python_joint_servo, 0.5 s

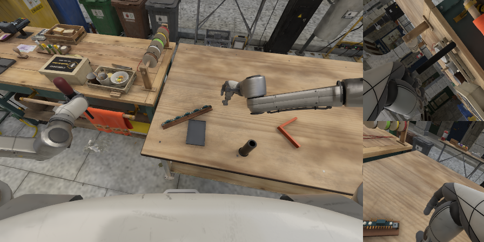R joints 64 63 -101 110 17 -40 109, 634 -217 96, 0 22 -98, 100 -2 0, 21, tips 15 25 122, 17 77 123, 7 47 80, -11 44 71. L joints 58 88 -118 126 -50 -78 50, 523 455 245, 70 71 -7, -70 70 11, 0, tips 23 -67 113, 22 -45 68, 6 -44 69, -11 -41 63. Torso joints 769. Base. Head 0 58. Camera 124 1 693, 53 0 -85, 0 -100 0
right.servo_j([1.115, 1.100, -1.754, 1.920, 0.305, -0.703, 1.906])
right.gripper.move(0.021)
right.move_thumb(0.015, 0.025, 0.122)
right.move_index(0.017, 0.077, 0.123)
right.move_middle(0.007, 0.047, 0.080)
right.move_ring(-0.011, 0.044, 0.071)
left.servo_j([1.006, 1.543, -2.063, 2.196, -0.865, -1.359, 0.865])
left.gripper.move(0.000)
left.move_thumb(0.023, -0.067, 0.113)
left.move_index(0.022, -0.045, 0.068)
left.move_middle(0.006, -0.044, 0.069)
left.move_ring(-0.011, -0.041, 0.063)
torso.move(0.769)
base.move(0.000, 0.000, 0.000)
head.move(0.000, 1.013)

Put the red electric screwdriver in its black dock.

right.servo_j([1.180, 1.195, -1.715, 2.186, 0.518, -1.309, 2.289])
right.move_middle(0.007, 0.047, 0.079)
left.servo_j([1.030, 1.578, -2.058, 2.230, -0.849, -1.334, 0.850])
left.move_thumb(0.025, -0.072, 0.111)
left.move_index(0.022, -0.048, 0.064)
left.move_middle(0.006, -0.049, 0.066)
left.move_ring(-0.012, -0.048, 0.060)
torso.move(0.754)
